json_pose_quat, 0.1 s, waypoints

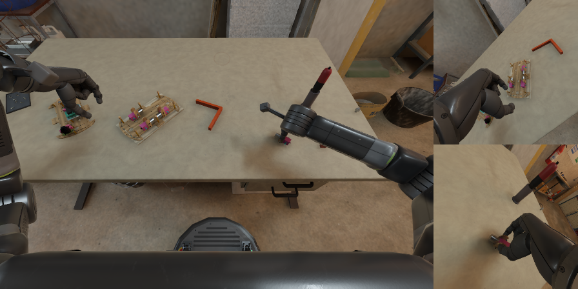R 474 -265 42, 0 -1 -100, 80 -60 0, 11, tips 16 28 124, 15 63 125, 7 45 63, -10 43 56, -22 42 51. L 413 330 257, 0 0 -100, -99 17 0, 23, tips 15 -21 124, 16 -74 126, 6 -44 74, -10 -41 66, -21 -39 60. Base. Head 0 55. Camera 91 0 586, 53 0 -85, 0 -100 0
{"right": {"position": [0.474, -0.265, 0.042], "rotation": [0.003, 0.893, 0.449, -0.001], "gripper": 0.011, "thumb": [0.016, 0.028, 0.124], "index": [0.015, 0.063, 0.125], "middle": [0.007, 0.045, 0.063], "ring": [-0.010, 0.043, 0.056], "little": [-0.022, 0.042, 0.051]}, "left": {"position": [0.413, 0.330, 0.257], "rotation": [0.000, 0.644, -0.765, 0.001], "gripper": 0.023, "thumb": [0.015, -0.021, 0.124], "index": [0.016, -0.074, 0.126], "middle": [0.006, -0.044, 0.074], "ring": [-0.010, -0.041, 0.066], "little": [-0.021, -0.039, 0.060]}, "base": [0.000, 0.000, 0.000], "head": [0.001, 0.959]}

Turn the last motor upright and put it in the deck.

{"right": {"position": [0.473, -0.264, 0.043], "gripper": 0.000, "thumb": [0.017, 0.039, 0.121], "index": [0.017, 0.053, 0.122], "ring": [-0.010, 0.042, 0.056], "little": [-0.021, 0.042, 0.051]}, "left": {"position": [0.412, 0.329, 0.258], "rotation": [0.000, 0.645, -0.765, -0.001], "gripper": 0.024, "index": [0.016, -0.073, 0.126], "middle": [0.006, -0.044, 0.073], "ring": [-0.010, -0.040, 0.066]}, "head": [-0.008, 0.958]}
